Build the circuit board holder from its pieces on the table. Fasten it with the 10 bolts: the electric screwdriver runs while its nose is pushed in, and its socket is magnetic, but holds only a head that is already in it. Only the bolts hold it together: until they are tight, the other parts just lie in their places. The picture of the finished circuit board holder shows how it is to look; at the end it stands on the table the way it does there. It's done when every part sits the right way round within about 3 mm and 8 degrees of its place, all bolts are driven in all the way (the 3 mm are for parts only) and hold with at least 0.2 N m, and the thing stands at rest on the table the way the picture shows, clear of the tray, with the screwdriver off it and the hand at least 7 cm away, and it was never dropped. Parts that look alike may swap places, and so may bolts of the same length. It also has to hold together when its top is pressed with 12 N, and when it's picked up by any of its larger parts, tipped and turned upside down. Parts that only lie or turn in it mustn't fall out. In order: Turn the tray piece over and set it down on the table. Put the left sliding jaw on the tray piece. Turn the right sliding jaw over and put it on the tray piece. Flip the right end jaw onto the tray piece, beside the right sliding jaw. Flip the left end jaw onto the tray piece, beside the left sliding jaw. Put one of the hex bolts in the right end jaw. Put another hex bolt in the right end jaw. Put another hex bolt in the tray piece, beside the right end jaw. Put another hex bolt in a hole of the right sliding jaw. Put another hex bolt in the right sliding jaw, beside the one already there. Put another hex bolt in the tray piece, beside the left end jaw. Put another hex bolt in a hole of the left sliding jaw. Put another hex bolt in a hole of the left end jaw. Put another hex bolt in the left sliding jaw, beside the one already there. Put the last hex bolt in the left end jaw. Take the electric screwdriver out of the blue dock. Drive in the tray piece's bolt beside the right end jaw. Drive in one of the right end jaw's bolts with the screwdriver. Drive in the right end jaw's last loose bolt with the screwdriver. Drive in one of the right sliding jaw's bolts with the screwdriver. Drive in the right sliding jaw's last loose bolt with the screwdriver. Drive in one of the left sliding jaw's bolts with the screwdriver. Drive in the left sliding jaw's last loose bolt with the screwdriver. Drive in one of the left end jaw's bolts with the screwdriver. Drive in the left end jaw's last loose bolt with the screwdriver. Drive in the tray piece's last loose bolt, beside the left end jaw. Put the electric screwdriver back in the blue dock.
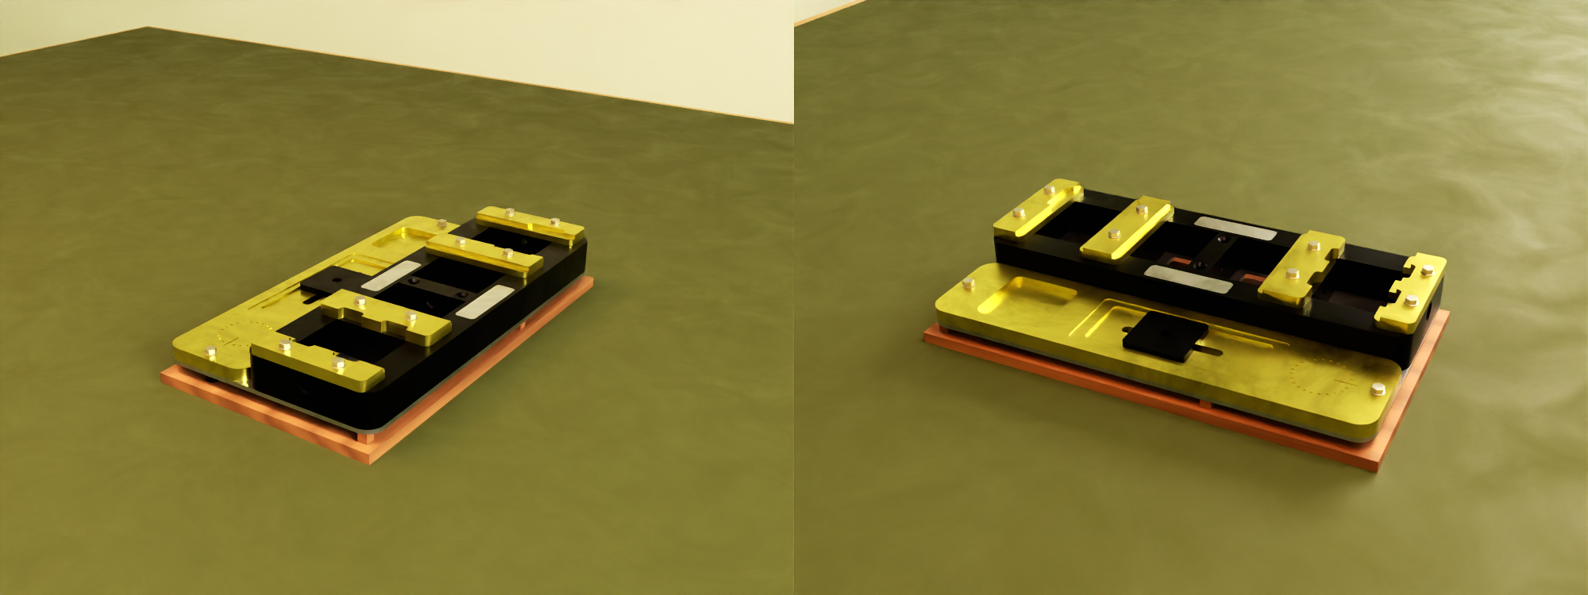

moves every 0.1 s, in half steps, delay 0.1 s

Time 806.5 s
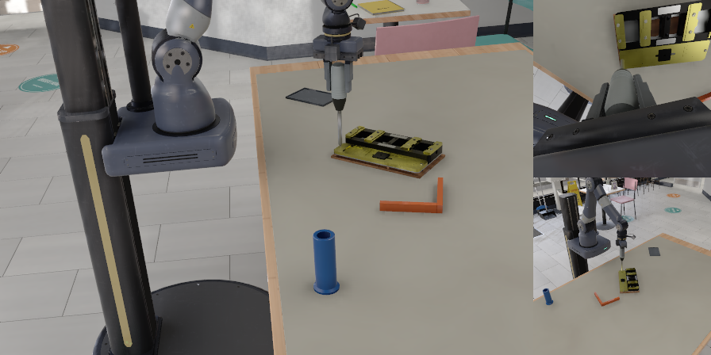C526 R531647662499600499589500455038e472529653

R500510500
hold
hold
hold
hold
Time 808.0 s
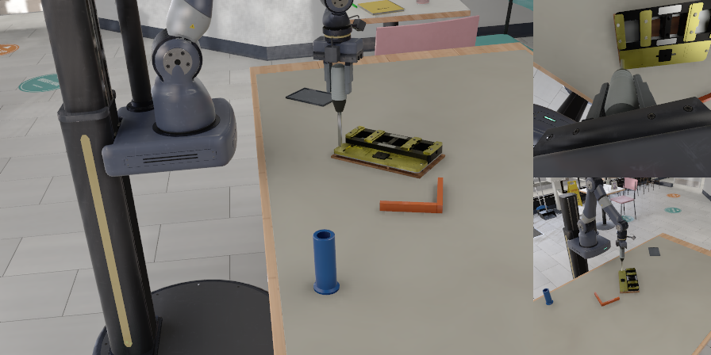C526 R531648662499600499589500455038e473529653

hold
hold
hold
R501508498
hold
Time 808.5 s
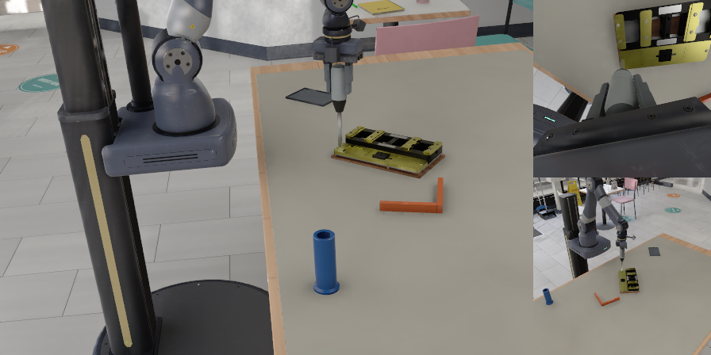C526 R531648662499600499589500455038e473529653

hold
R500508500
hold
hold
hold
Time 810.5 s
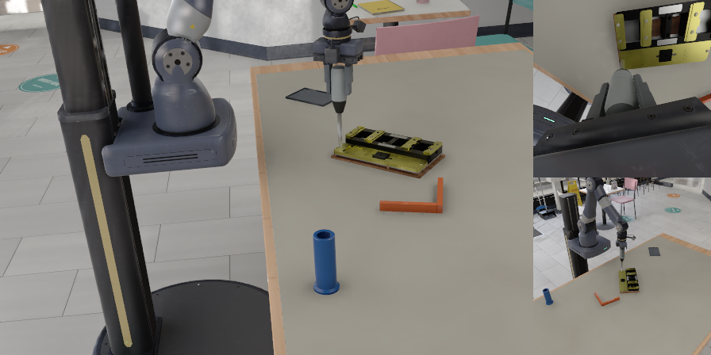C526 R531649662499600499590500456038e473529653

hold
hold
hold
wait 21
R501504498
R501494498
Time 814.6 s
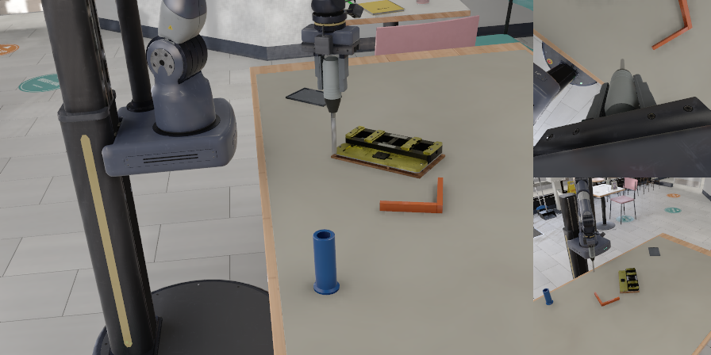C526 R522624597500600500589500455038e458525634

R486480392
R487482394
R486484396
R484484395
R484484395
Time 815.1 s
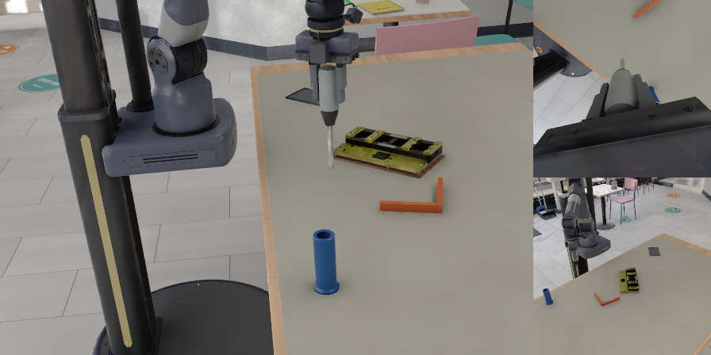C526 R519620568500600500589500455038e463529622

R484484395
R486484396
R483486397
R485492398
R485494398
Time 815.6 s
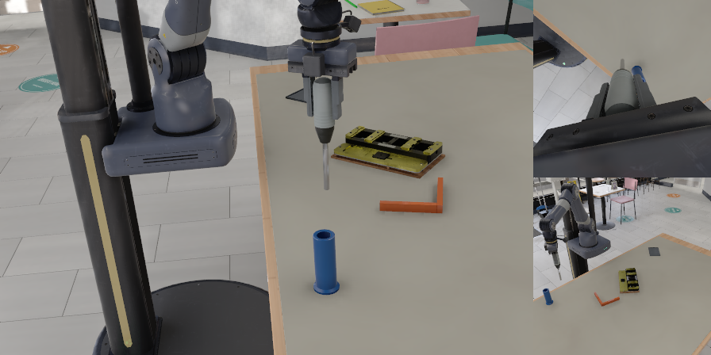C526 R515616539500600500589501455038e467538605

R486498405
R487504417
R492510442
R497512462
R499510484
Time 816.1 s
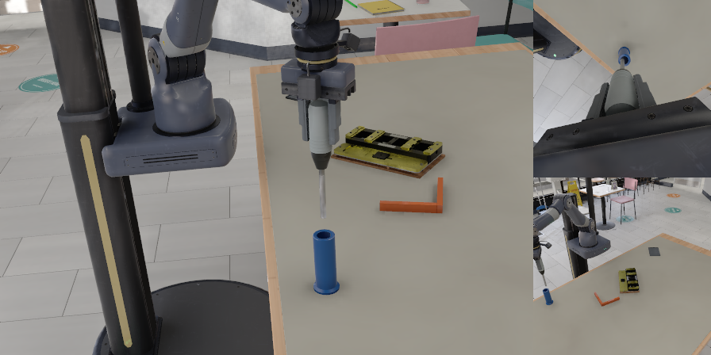C526 R512619519499600500589501454038e470549591

R497508496
R499504502
hold
hold
hold
hold
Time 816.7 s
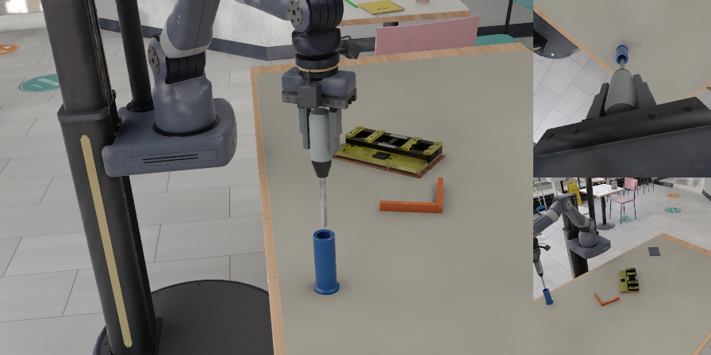C526 R513621518500600500589500454038e470550590

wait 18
R496500503
R496512503
R497524501
R497536501
R497546501
R498552504
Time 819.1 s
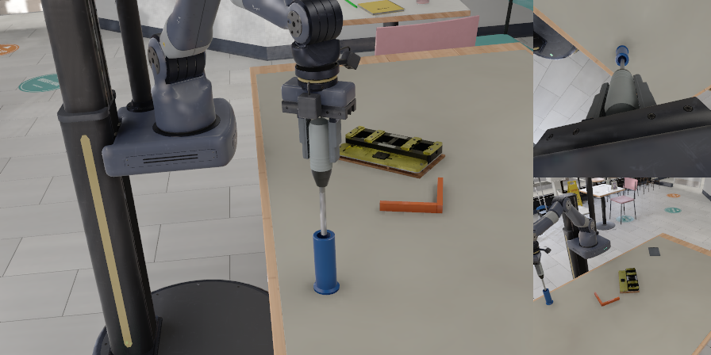C526 R512628518499600500589501454038e471551589

R498554504
R499552502
R499552502
R499546502
R501536503
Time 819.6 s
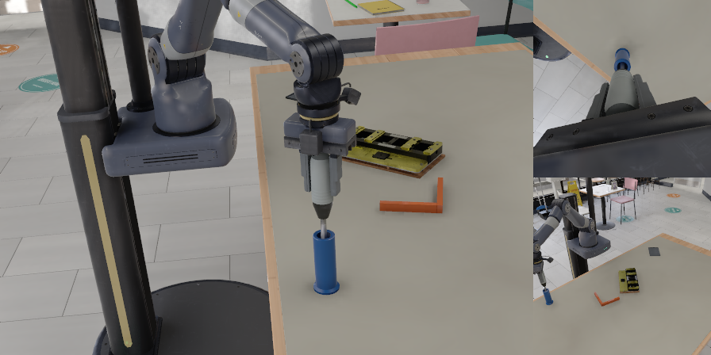C526 R512644518499600500589501455038e472555586

R501528503
R499522502
R499514502
R498508504
R499504502
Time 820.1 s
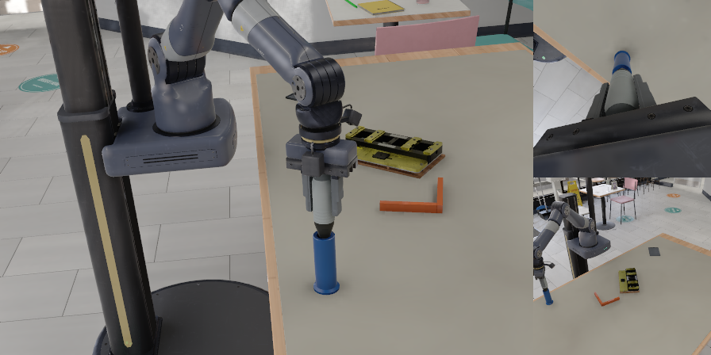C526 R512651518499600500589501455038e473557585

R499504502
R501504503
hold
hold
hold
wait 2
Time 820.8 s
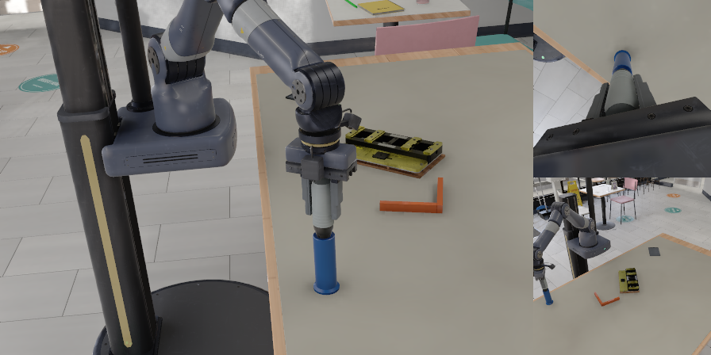C526 R512652518499600500589501454038e473558584

hold
hold
hold
R503502504501500498522
hold
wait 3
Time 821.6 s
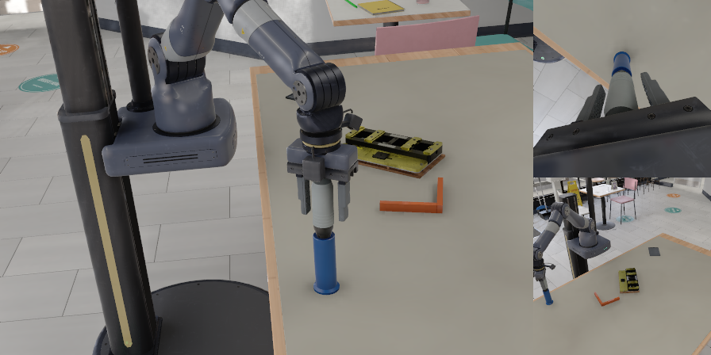C526 R512652518500600500589500455060e474558584

hold
R497494501
R499486502
R499474502
R499460502
R499448502
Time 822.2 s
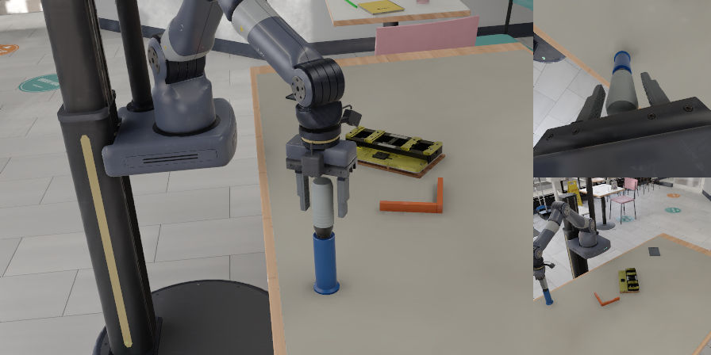C526 R512649518500600500589500454060e473556586

R499436502
R499434502
R499438502
R499446502
R499456502
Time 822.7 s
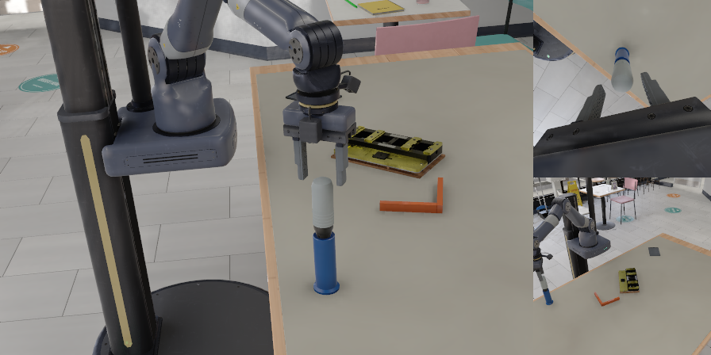C526 R512632518500600500589500454060e471551589

R499472502
R499488502
hold
hold
hold
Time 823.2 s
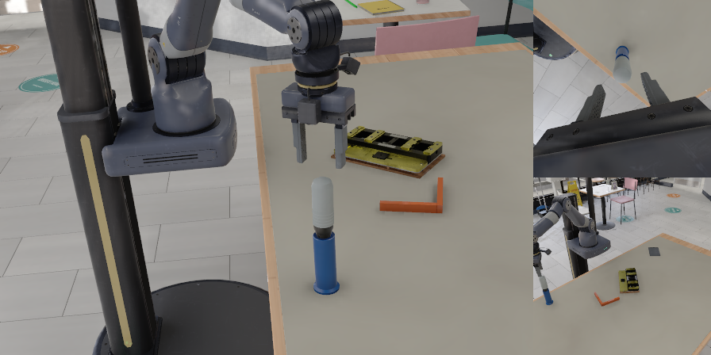C526 R512627518500600500589500454060e470550590

hold
hold
hold
hold
hold
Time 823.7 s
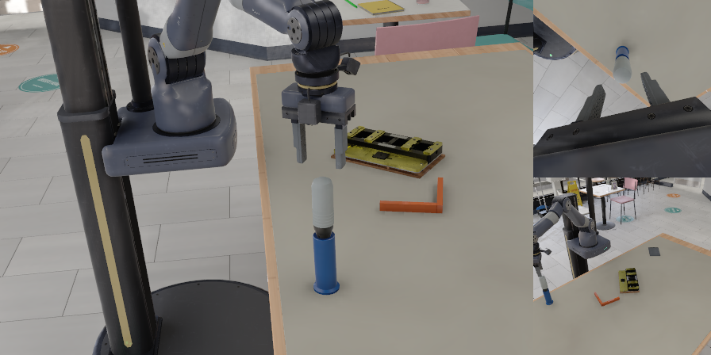C526 R512627518500600500589500454060e470551589

hold
hold
hold
hold
hold
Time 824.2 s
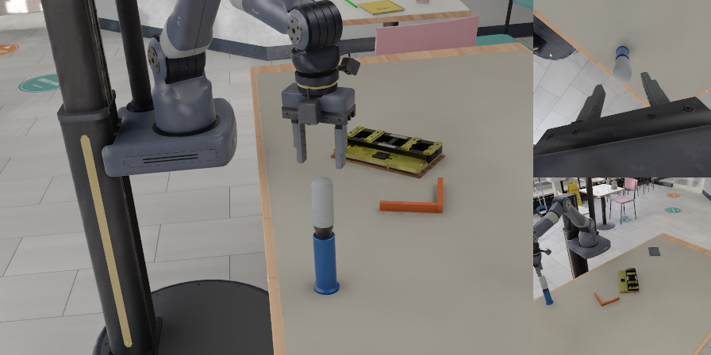C526 R512627518500600500589500454060e470551589

done
